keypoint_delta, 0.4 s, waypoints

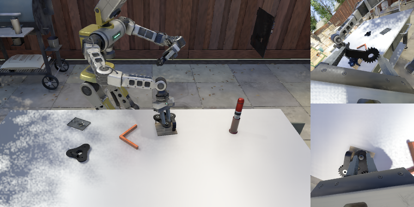R 64 831 1019, 16 97 -21, -79 0 -61, 24. L 48 642 1357, -56 27 -78, -49 66 58, 98. Base. Camera 1685, 0 58 82, 100 -1 0

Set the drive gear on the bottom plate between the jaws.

R432482466510497495479506523 L500500501506494493496507505 B500500500
